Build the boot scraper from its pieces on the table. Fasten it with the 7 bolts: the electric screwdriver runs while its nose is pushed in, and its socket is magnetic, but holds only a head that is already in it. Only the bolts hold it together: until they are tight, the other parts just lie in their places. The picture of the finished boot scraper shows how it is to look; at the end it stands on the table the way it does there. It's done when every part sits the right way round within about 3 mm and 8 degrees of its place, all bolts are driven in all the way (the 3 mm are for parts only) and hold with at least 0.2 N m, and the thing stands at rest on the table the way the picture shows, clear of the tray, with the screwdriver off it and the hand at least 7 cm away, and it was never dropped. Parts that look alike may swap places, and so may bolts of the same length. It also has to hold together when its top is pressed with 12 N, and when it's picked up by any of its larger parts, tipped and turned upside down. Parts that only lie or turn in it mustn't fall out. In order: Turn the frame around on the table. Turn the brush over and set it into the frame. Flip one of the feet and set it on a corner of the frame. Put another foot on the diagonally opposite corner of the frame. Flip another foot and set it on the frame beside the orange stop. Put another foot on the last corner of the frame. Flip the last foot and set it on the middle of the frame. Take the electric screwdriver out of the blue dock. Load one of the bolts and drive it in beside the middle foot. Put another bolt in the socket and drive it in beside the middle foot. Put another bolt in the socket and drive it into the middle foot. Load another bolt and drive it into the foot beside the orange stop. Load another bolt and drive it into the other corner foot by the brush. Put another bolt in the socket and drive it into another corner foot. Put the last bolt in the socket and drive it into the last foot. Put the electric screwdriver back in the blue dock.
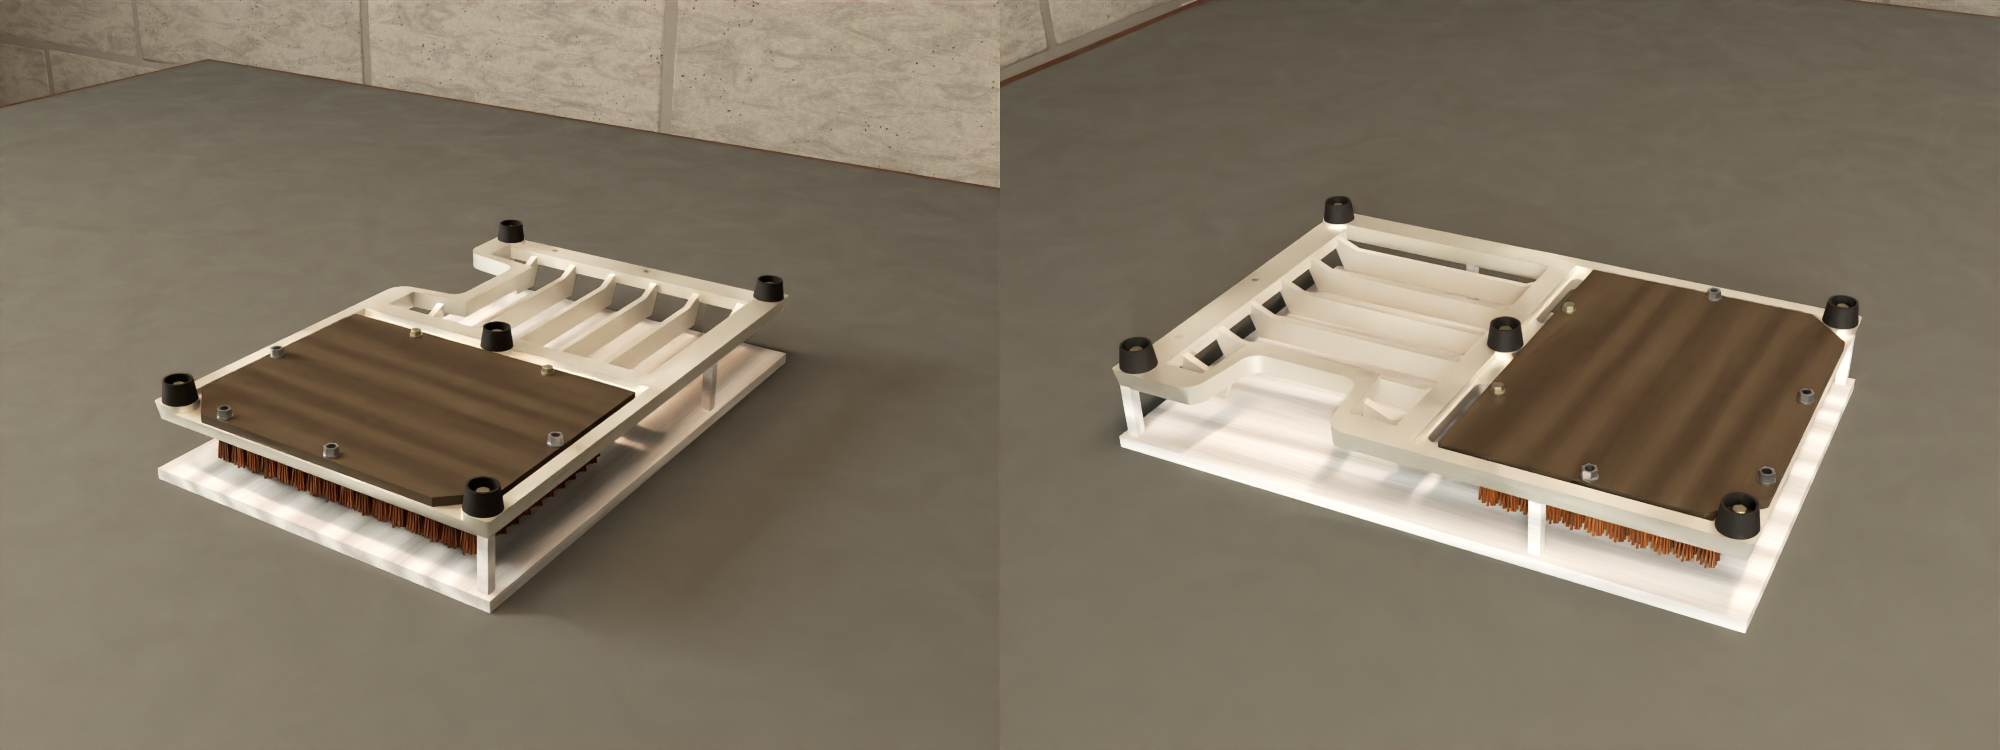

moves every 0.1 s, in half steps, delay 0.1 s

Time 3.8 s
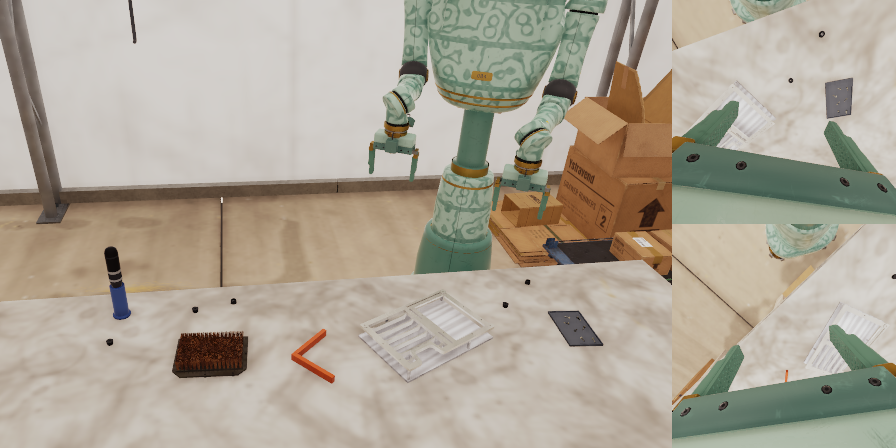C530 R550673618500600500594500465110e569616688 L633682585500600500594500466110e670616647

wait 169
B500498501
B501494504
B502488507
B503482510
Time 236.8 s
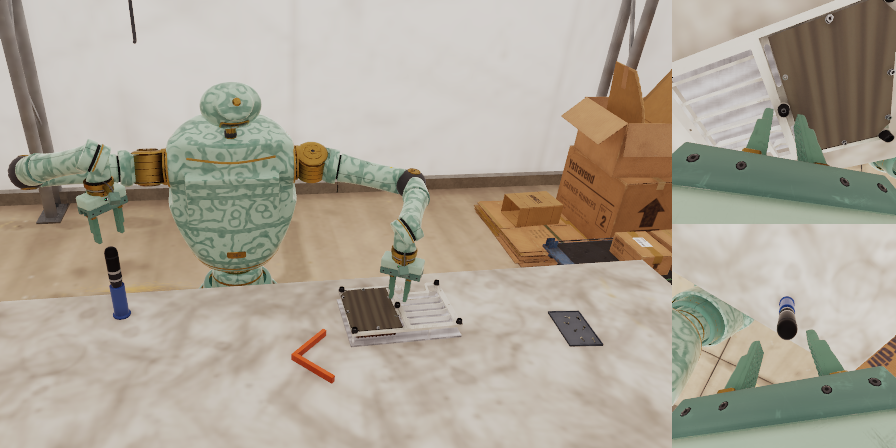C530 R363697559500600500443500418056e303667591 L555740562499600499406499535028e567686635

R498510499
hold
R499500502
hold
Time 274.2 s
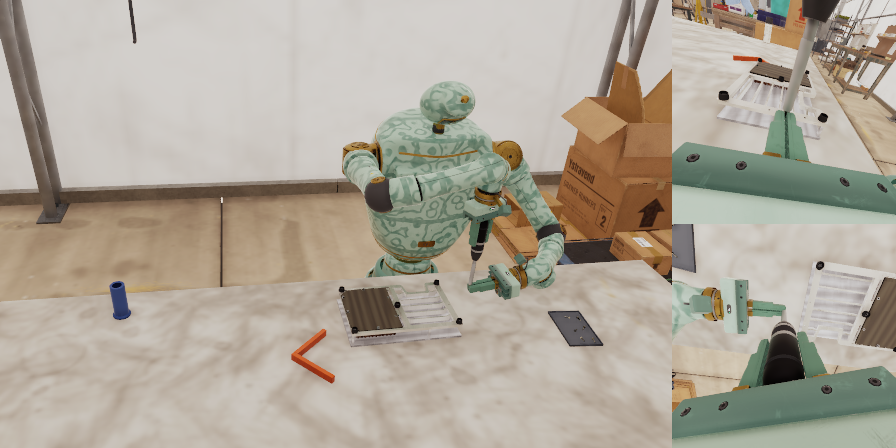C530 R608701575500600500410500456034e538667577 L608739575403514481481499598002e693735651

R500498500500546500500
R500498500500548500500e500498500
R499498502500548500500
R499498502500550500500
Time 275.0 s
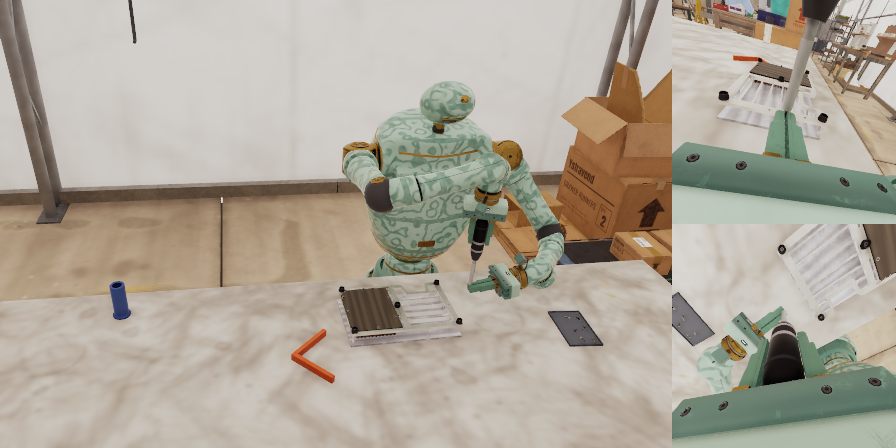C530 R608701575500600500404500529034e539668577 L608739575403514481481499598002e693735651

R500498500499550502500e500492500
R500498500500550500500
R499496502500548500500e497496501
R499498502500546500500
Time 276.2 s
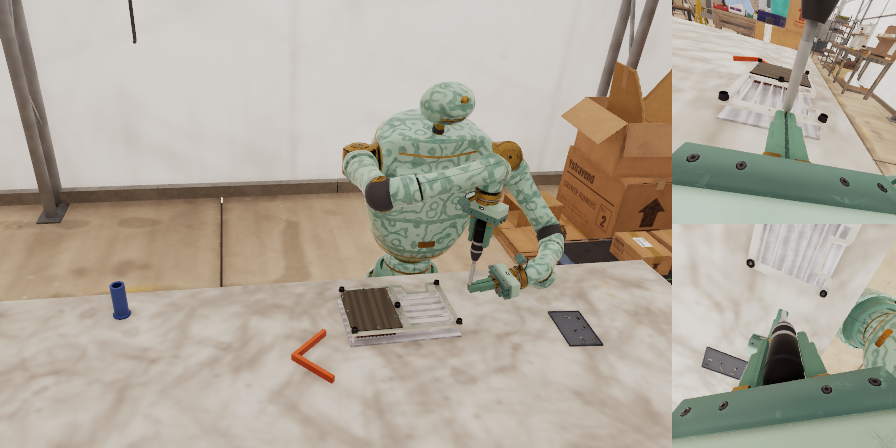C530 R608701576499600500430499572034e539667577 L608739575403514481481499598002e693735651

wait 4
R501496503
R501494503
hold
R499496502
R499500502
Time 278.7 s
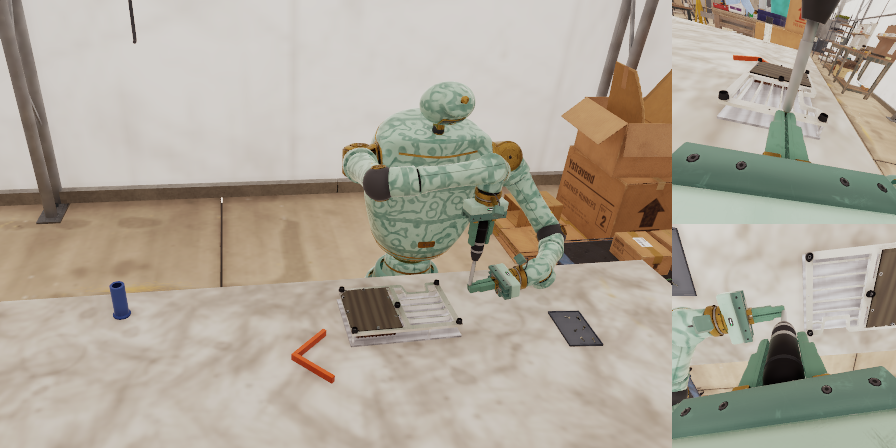C530 R608702575499600500408499461034e537658578 L608739575403515481481499598002e693735651

R500498500502450501500
R500500500503450499500e498500499
R499500502501452498500
R499500502501454498500
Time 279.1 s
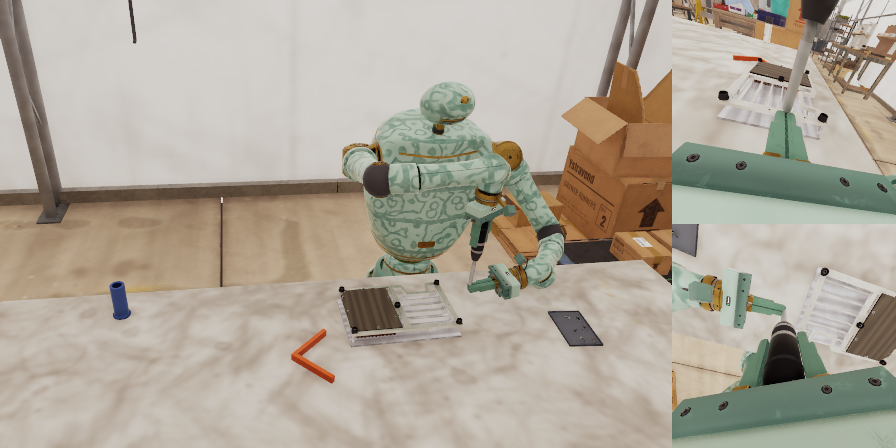C530 R608702575499600500429499429034e536657578 L608739575403515481481499598001e693736651

R499498502500462500500
R499500502500484500500
R499500502500504500500
hold
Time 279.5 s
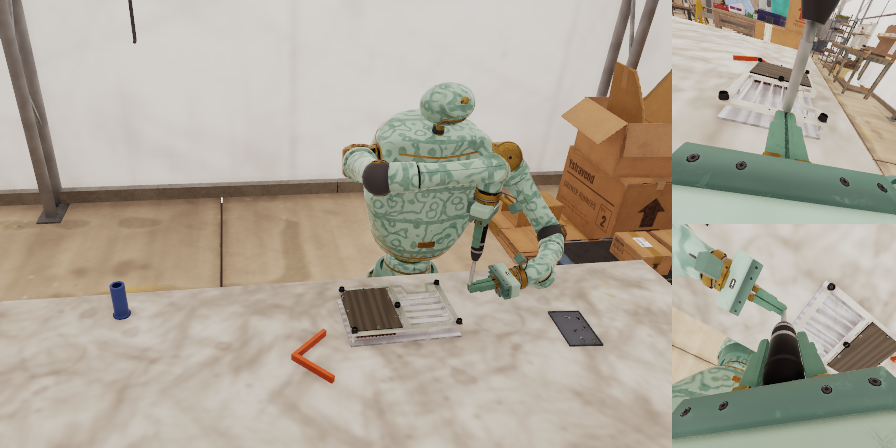C530 R608702575499600500445499416034e536656579 L608739575403515481481499598002e693736651

hold
hold
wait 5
R499496502
R499492502
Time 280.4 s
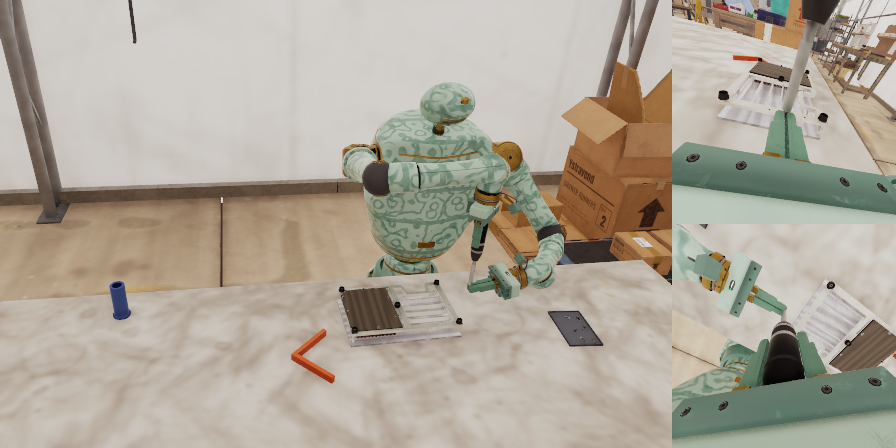C530 R608701575499600500443499418034e536656579 L608739575403514481481499598002e693736651

R499492502
hold
hold
hold
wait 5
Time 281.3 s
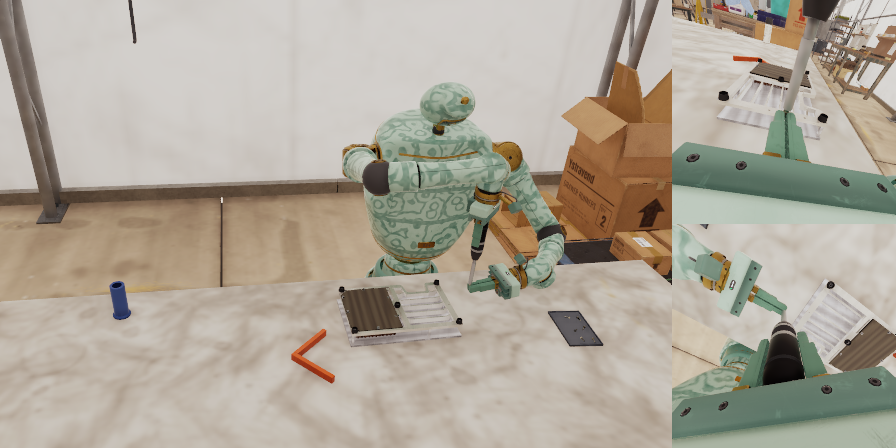C530 R608701575499600500443499418034e536656579 L608739575403514481481499598002e693736651

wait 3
R500498500
R500500500
R499502502500508500500
R499500502500526500500
R497498501500540500500
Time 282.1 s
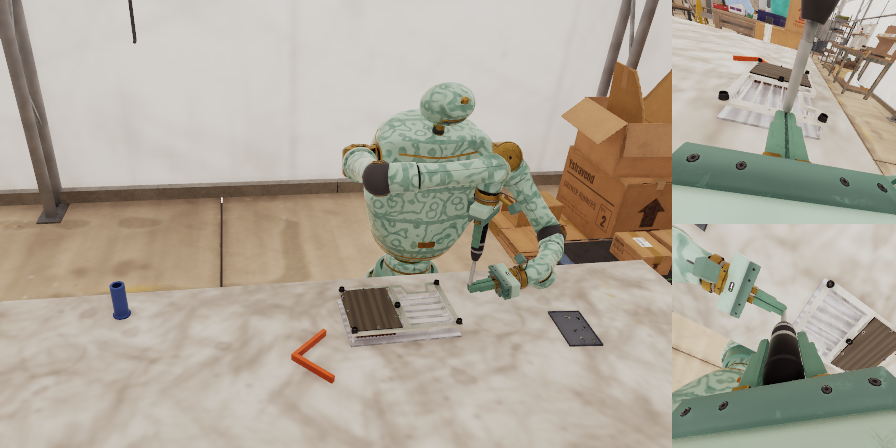C530 R608701575499600500436499423034e536657579 L608739575403514481481499598002e693736651

R499498502500546500500
R501498503500546500500
R501498504500546500500
R499498504500546500500
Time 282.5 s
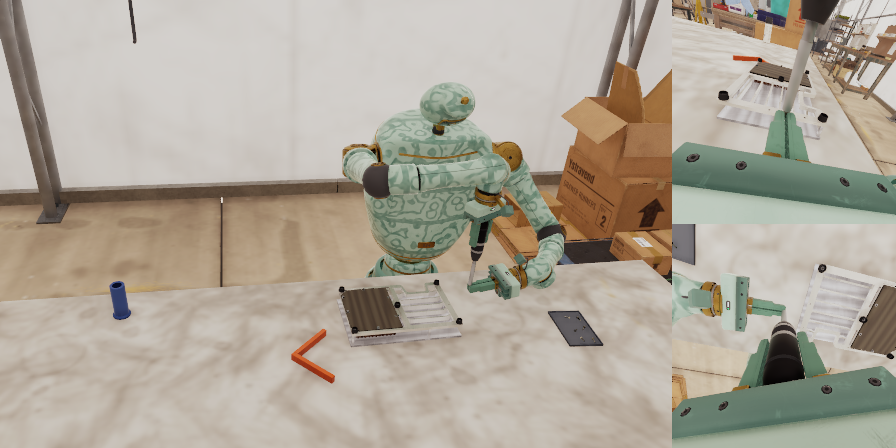C530 R608701575499600500413499450034e537658578 L608739575403514481481499598002e693736651

R500498500500544500500
R500498500500546500500e505516498
R501498503500548500500
R501498503500548500500
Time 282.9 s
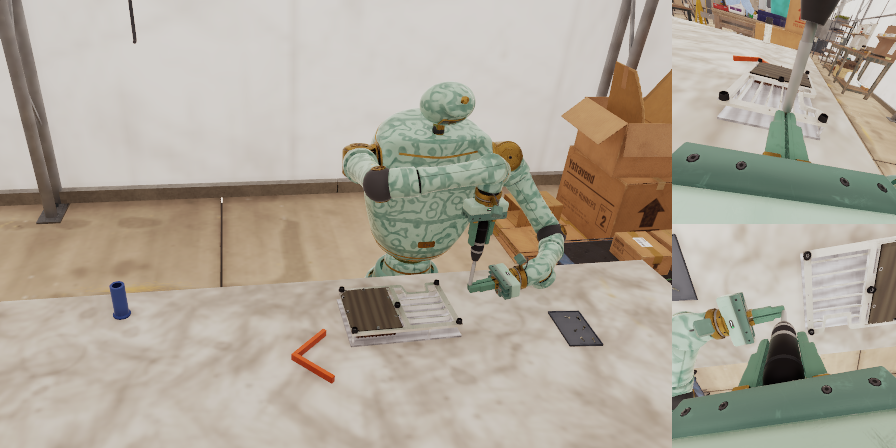C530 R608702575499600500401499483034e537661578 L608739575403514481481499598002e693735651

R499498502500550500500
R499498502500550500500
R499496502500550500500
R499496502500550500500
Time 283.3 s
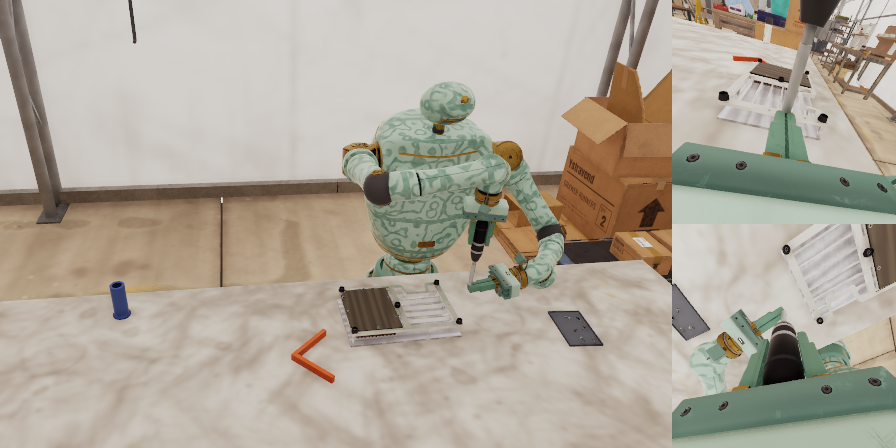C530 R608702575499600500402499521034e538663577 L608739575403514481481499598002e693735651

R501496503500548500500
R501496503500548500500
R499498502500550500500
R499498502500550500500
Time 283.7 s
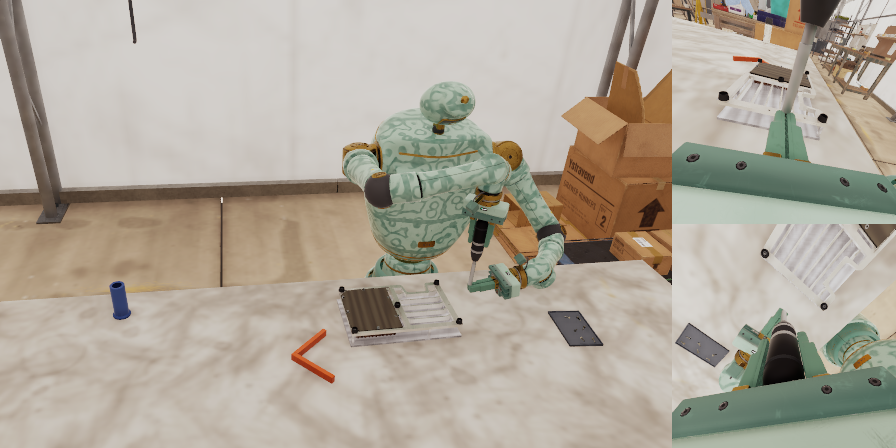C530 R608702576499600500417499556034e538665577 L608739575403514481481499598002e693735651

R499498502500546500500
R499496502500532500500
R499496502502510501500
R499498502502496501500
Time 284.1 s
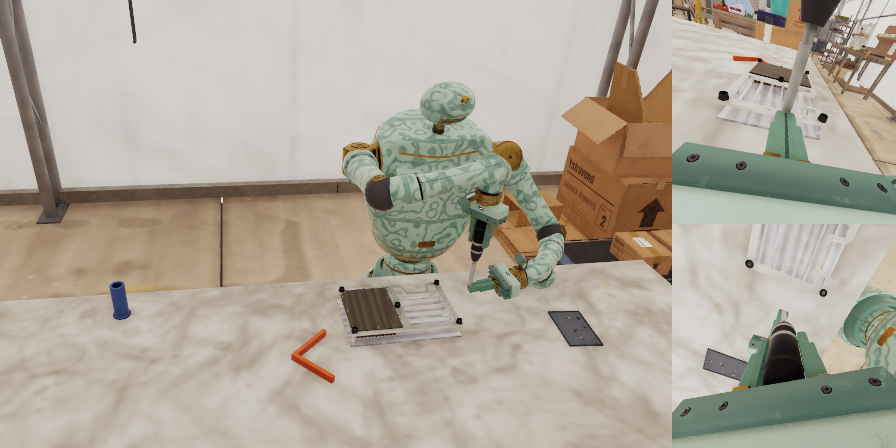C530 R608702576499600501432499574034e539666577 L608739575403514481481499598001e693735651

R499498502500494500500
hold
R499496502
hold
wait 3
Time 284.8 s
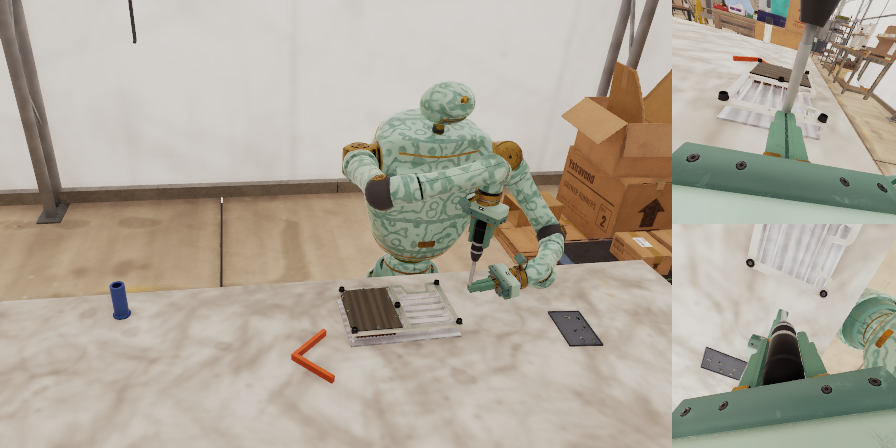C530 R608702576499600500430499572034e539666577 L608739575403514481481499598001e693735651

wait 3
L499500502500500500515
L500500500500500500508
hold
L499498502
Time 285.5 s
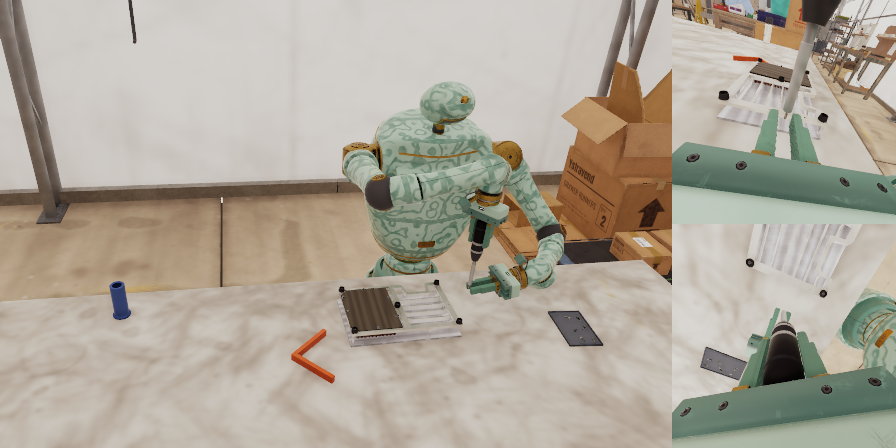C530 R608702576499600501430499572034e539666577 L608739575403514481481499598016e693735651

hold
hold
hold
hold
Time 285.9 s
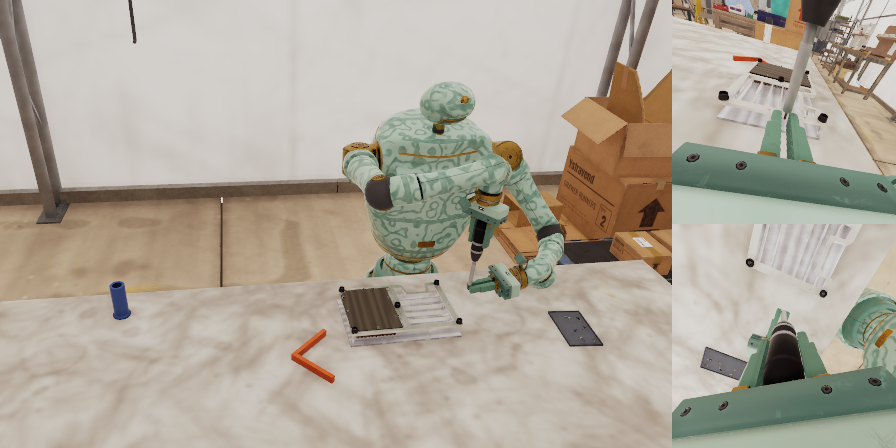C530 R608702576499600501430499572034e539666577 L608739575403514481481499598008e693735651

L502498501
L506498502
R499496502 L514498503501500498500
R499494502 L523496506505498498500
R490492499 L535498504517496493500
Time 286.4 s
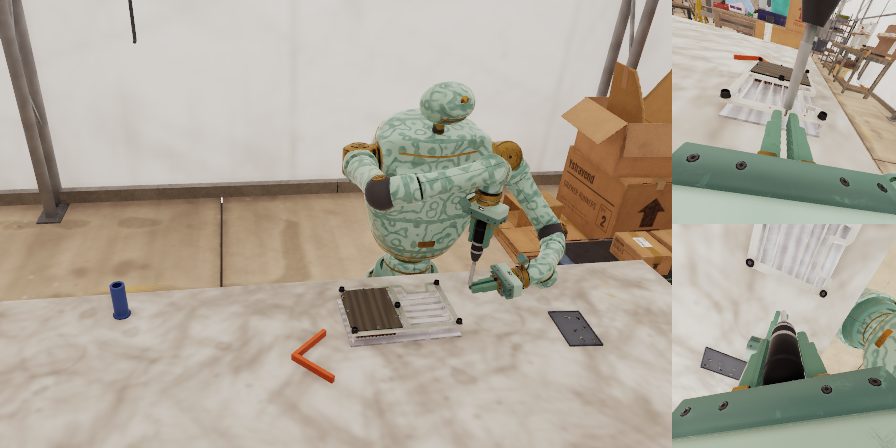C530 R608702576499600501430499572034e539666577 L611739576403516481480498598008e695734652

R475490491 L544502501532492488500e530474504
R454492481 L550506497547486483500
R433494474e436508494 L555510494560482479500
R416498468 L558512493566478477500
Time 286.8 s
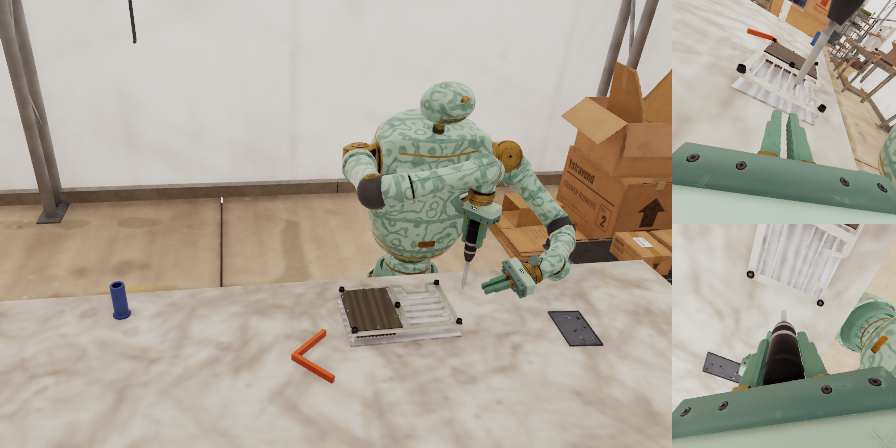C530 R598701572499600500430499572034e529666576 L622740575408534480469469590008e703726652

R408502461 L560512494566472475500
R404502460500500500500 L561510494564468474500
R404502460 L563510495562464473500
R404504460 L562510492561460473500
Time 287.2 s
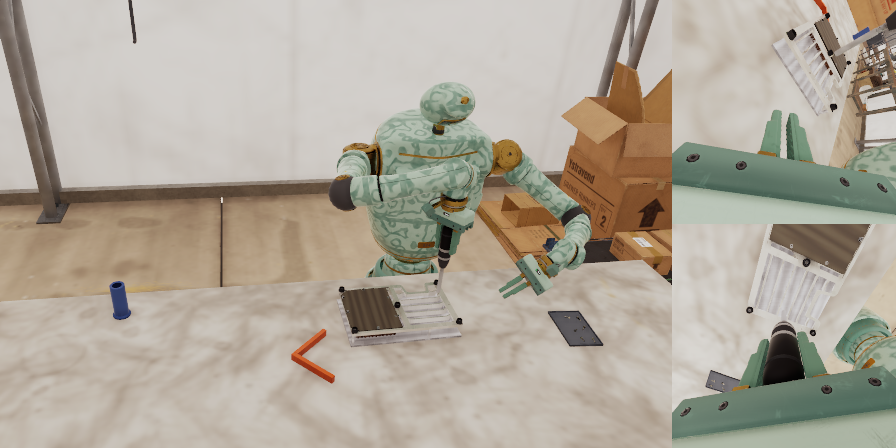C530 R578702563500600501430499572034e510667578 L635743573422560482442441556008e710715648

R402504459 L562510492559456472500
R410502462 L561510494553452470500
R420504467 L563510495549448471500
R438510476 L565508496545444469500
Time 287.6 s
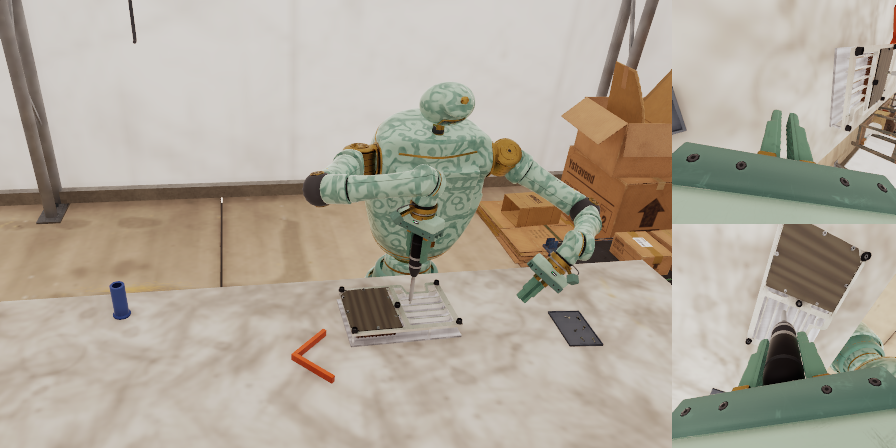C530 R558703554500600501430499572034e495667583 L649745572443581486418443504008e712707644

R461516484 L566508494543442469500
R481518493 L566508494539440469500
R494516498 L566506494533438467500
R500512500 L565506496527438465500
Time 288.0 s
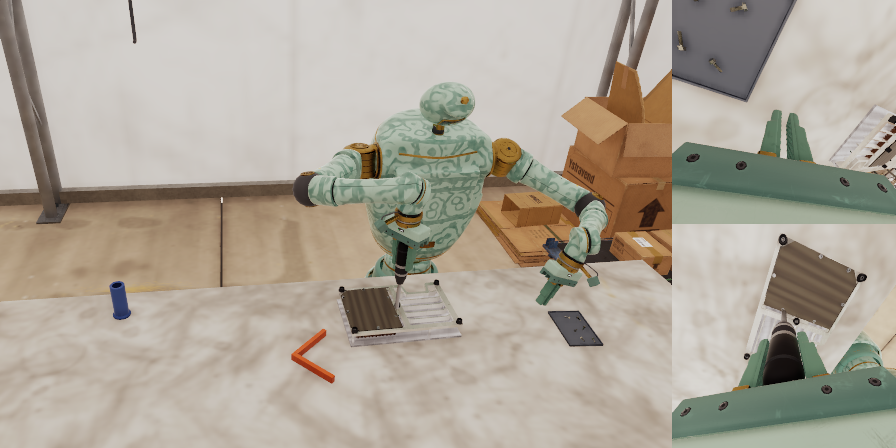C530 R553708552499600501430499572034e491669585 L664747570468595492418468452008e713701640

R499508502 L565504496523436466500
R499502502 L559506495518440468500
L550512497514450471500
L534518499510466478500
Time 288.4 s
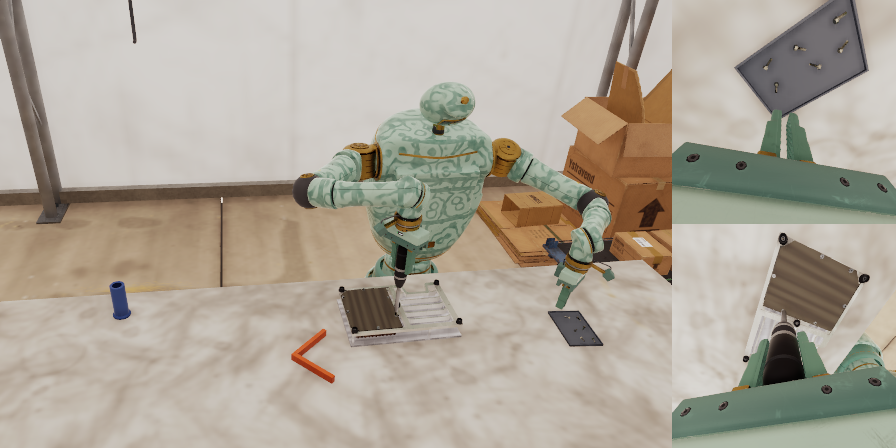C530 R553709552499600501430499572034e491670585 L677749569494600497444495418008e712698636

L519520500507480487500
L508518501502490494500
L504514501
L499506502
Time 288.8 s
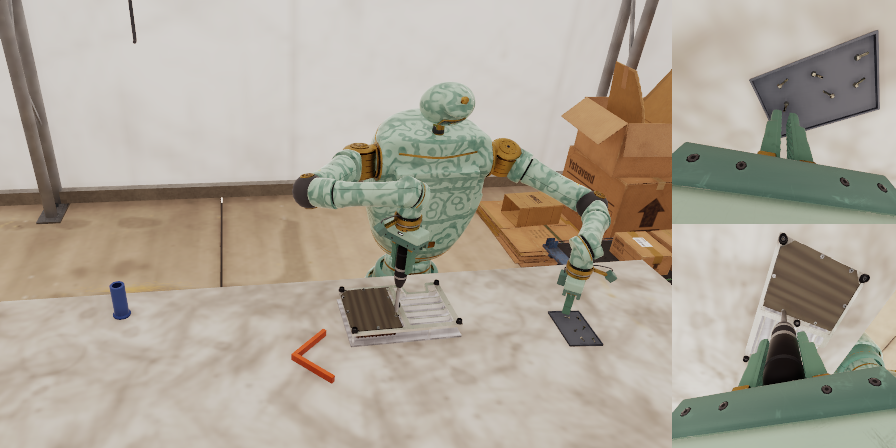C530 R553709552499600501430499572034e491670585 L680753569500600500452500412008e711699634

hold
hold
hold
hold
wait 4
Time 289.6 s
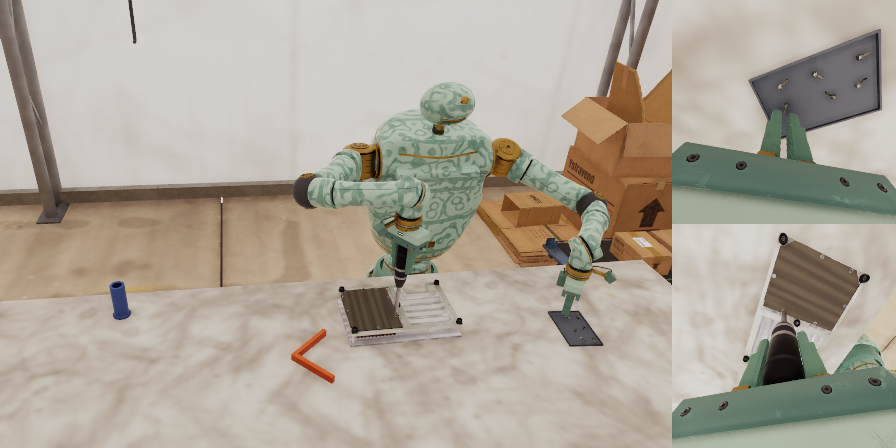C530 R553709552499600501430499572034e491670585 L680753569500600500452500412008e711699635

hold
hold
hold
hold
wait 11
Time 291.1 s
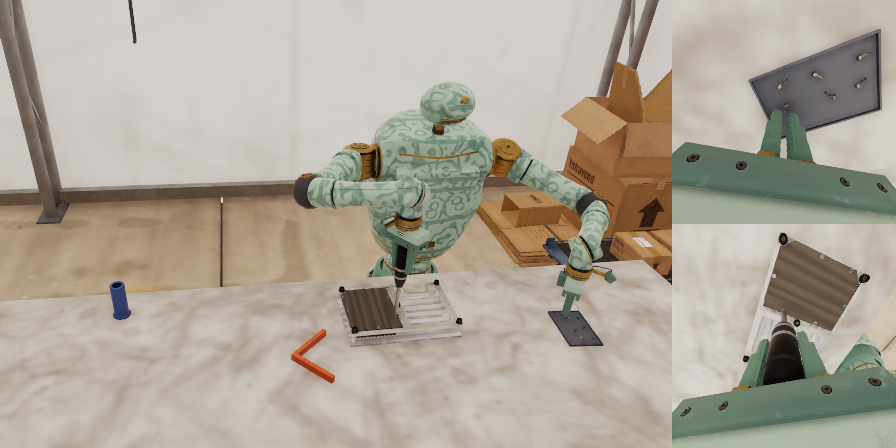C530 R553709552499600501430499572034e491670585 L680753569500600500452500412008e711699635

hold
hold
hold
hold
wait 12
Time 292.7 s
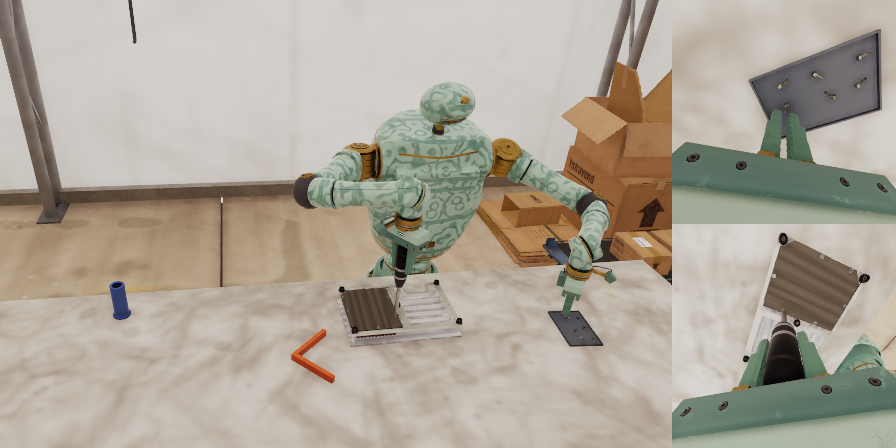C530 R553709552499600501430499572034e491670585 L680753569500600500452500412008e711699635

hold
hold
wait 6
R500498500
R500500500
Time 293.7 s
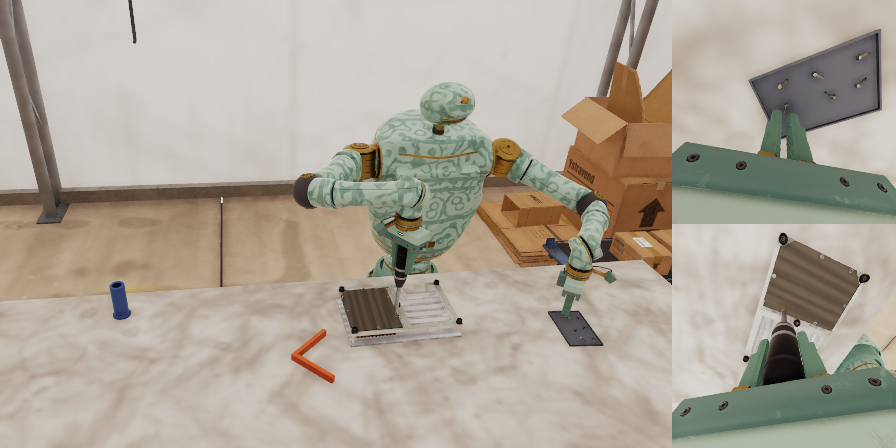C530 R553709552499600501430499572034e491670585 L680753569500600500452500412008e711699635

R502502501
R502502501
R500502500
hold
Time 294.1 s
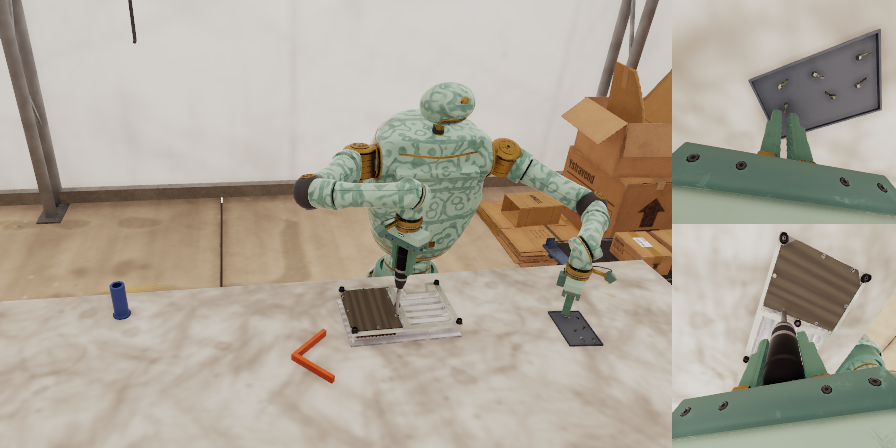C530 R553710552499600501430499572034e491671585 L680753569500600500452500412008e711699635

R499500502
R499498502
hold
R500498500
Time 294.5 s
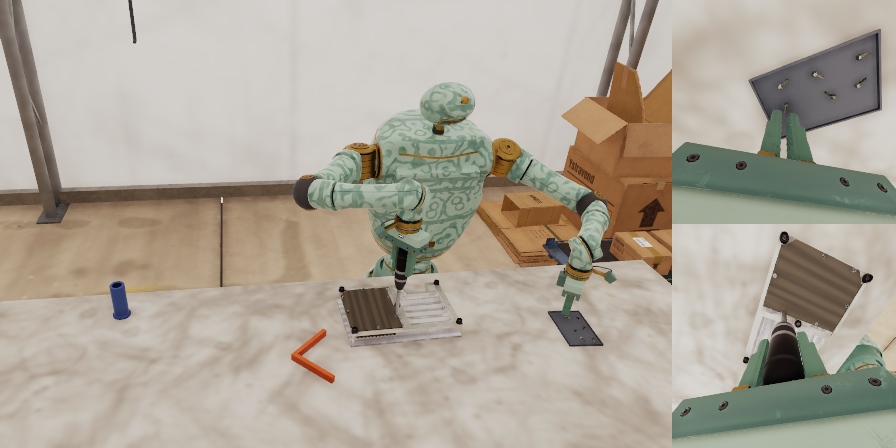C530 R553711552499600501430499572034e491671585 L680753569500600500452500412008e711699635

R499500502
hold
hold
R501498503
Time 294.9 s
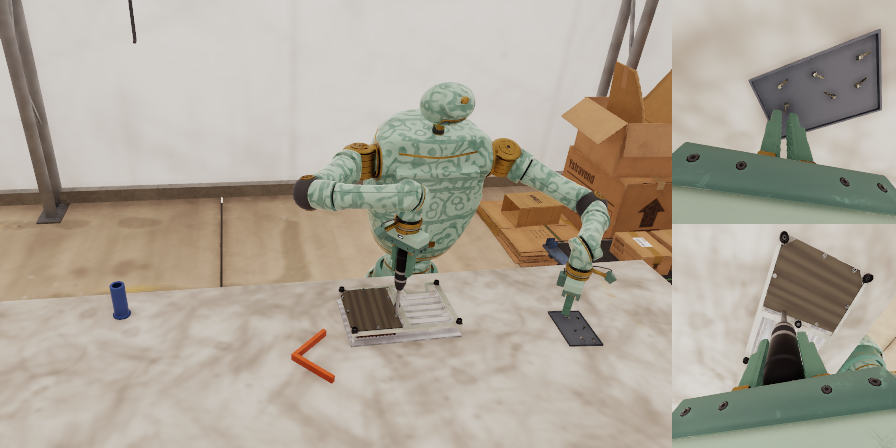C530 R553711552500600501430499572034e491671585 L680753569500600500452500412008e711699635

R501500503
R499502502
hold
R499500502
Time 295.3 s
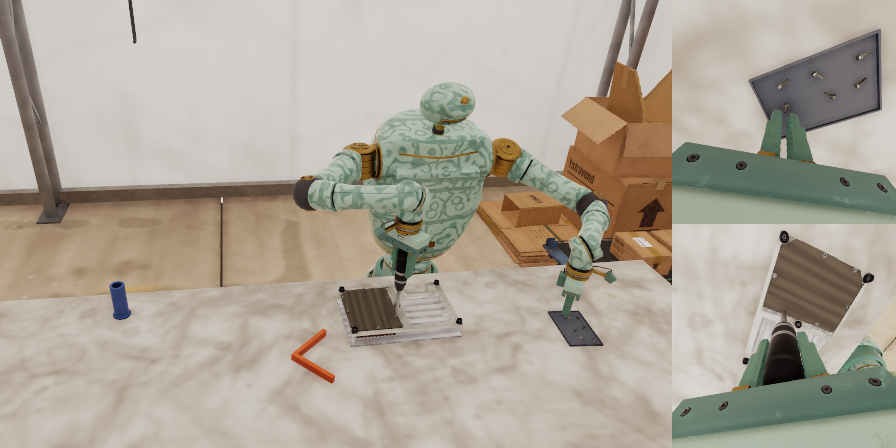C530 R553712552499600501430499572034e491672585 L680753569500600500452500412008e711699635

hold
hold
R499498502 L500500500
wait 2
R500498500
hold
R501498503
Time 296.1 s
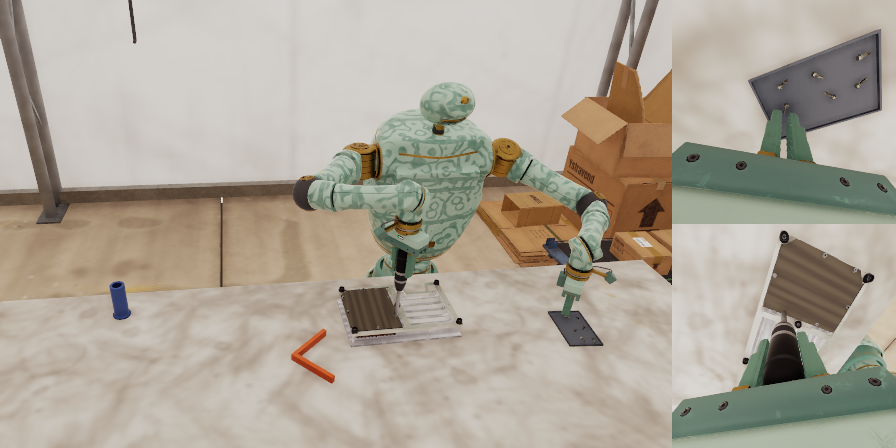C530 R553712552499600501430499572034e491672585 L680753569500600500452500412008e711699634

R499498504
R497498501
hold
R500498500
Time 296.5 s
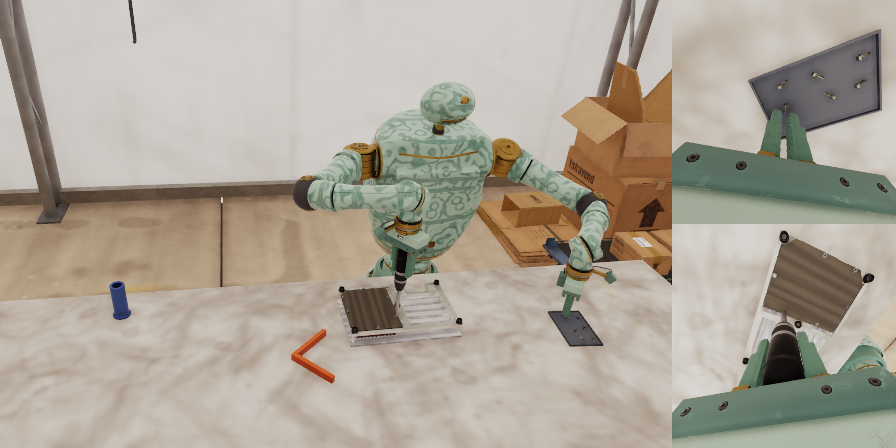C530 R553712552500600501430499572034e491672585 L680753569500600500452500412008e711699634

R504498501
R501498503
hold
R497498501
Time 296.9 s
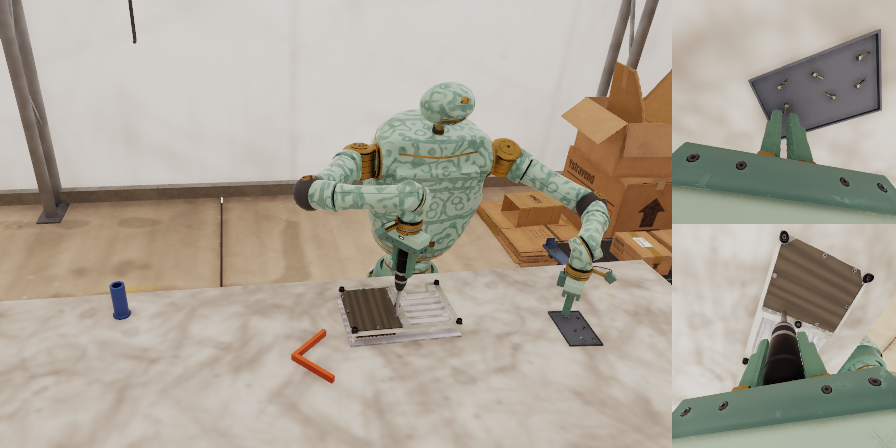C530 R553712552499600501430499572034e491672585 L680753569500600500452500412008e711699634

hold
hold
hold
Re496480505
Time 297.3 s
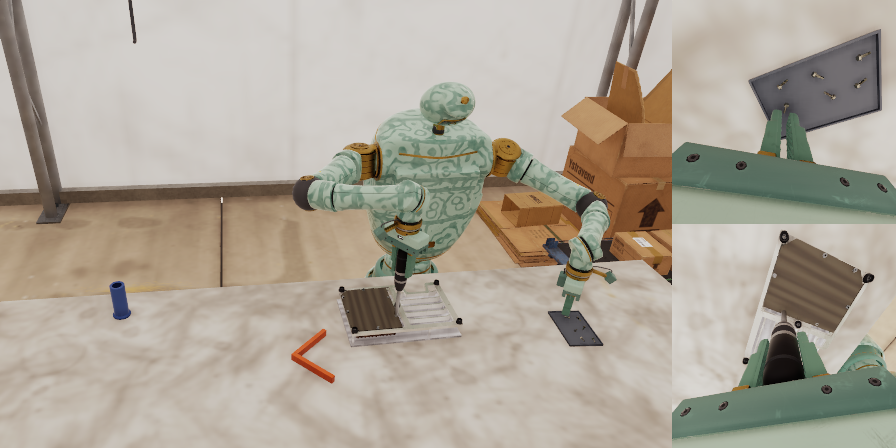C530 R553712552500600501430499572034e491672585 L680753569500600500452500412008e711699634

hold
hold
hold
hold
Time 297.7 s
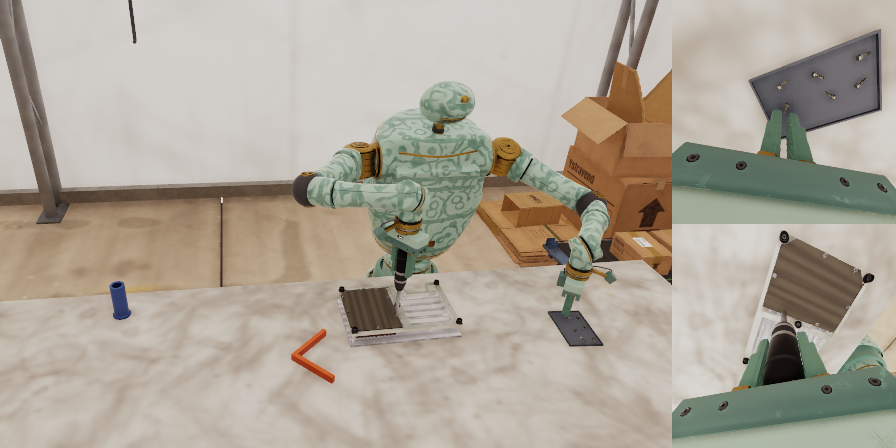C530 R553712552500600501430499572034e490669585 L680753569500600500452500412008e710699635

hold
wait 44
R499502502 L499502502
R499506502 L499506502500502500500
R499508502 L499508502
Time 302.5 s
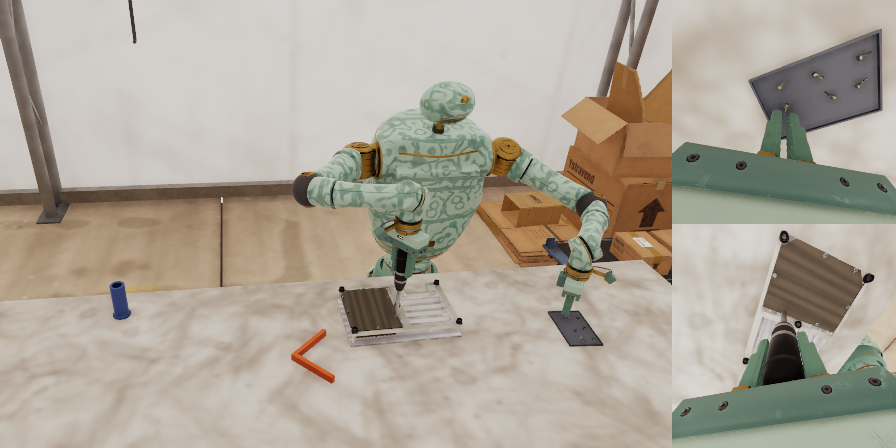C530 R553712552499600500430499572034e490670585 L680754569500600500451500413008e710699635

L500510500500502500500
R499506502 L500510500500502500500
L500508500
L500506500
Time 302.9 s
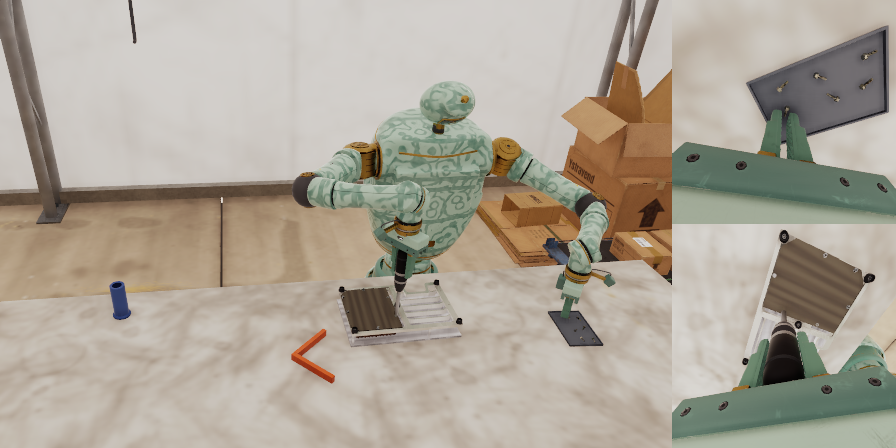C530 R553712552499600500430499572034e490670585 L680756569500600500450500413008e710700635

L498504499
L498502499
R499506502
L500500500500500500492
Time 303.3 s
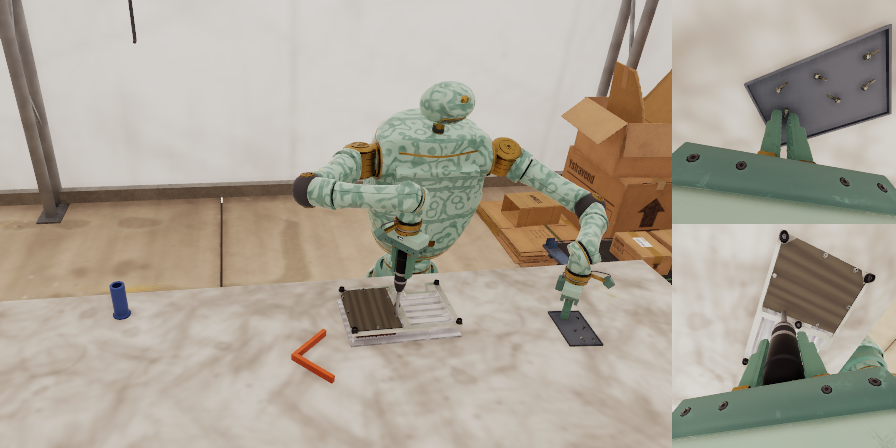C530 R553713552499600500430499572034e490670585 L680757569500600500450500413008e710701635

hold
hold
hold
R500506500
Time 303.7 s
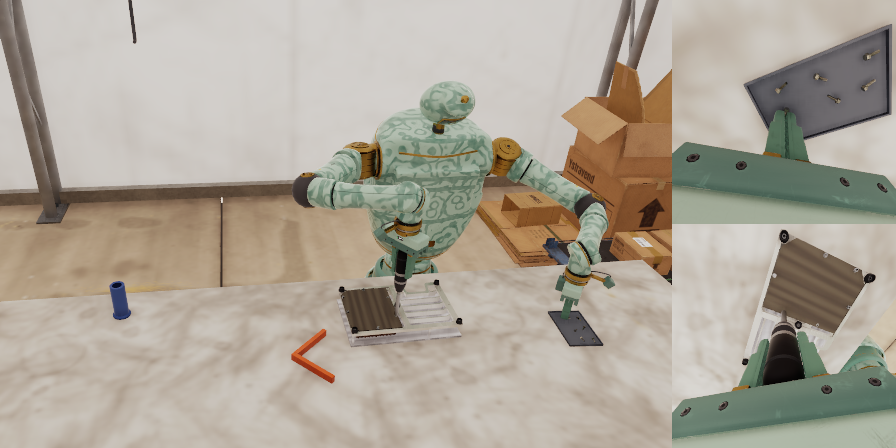C530 R553713552499600500430499572034e490670585 L680757569500600500450500413002e710701635

hold
R499506502
hold
hold
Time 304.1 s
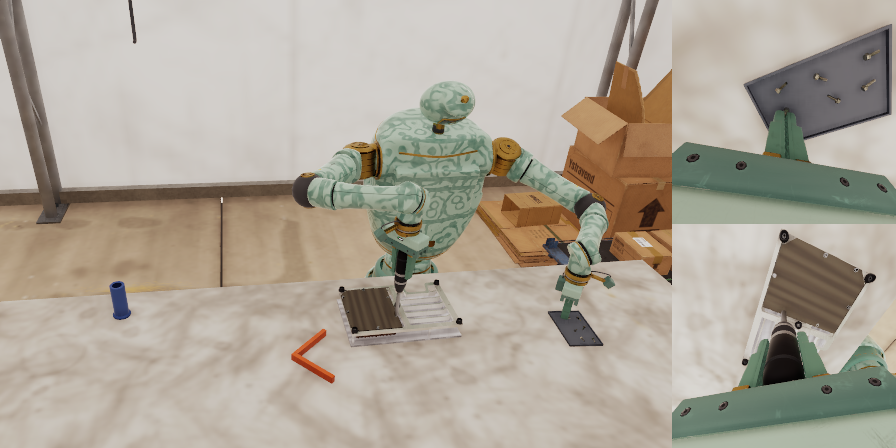C530 R553713552499600500430499572034e490670585 L680757569500600500450500413002e710701635

R499506502
hold
hold
R499506502
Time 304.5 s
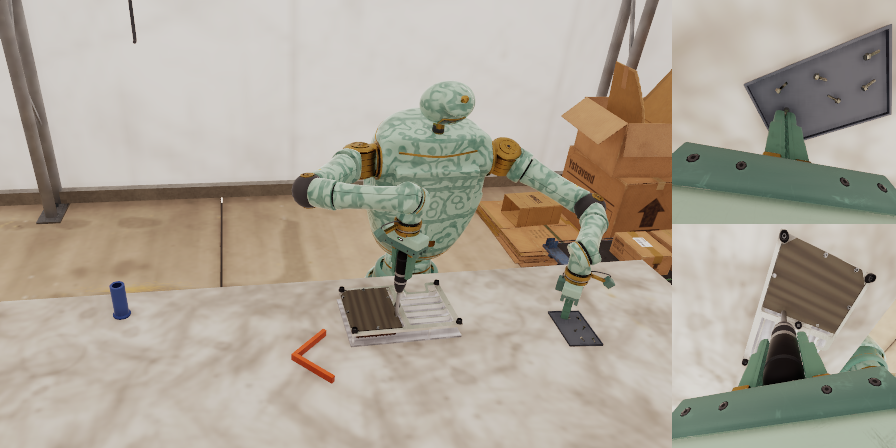C530 R553713552499600500430499572034e490670585 L680757569500600500450500413002e710701635

hold
R500506500
hold
R499506502
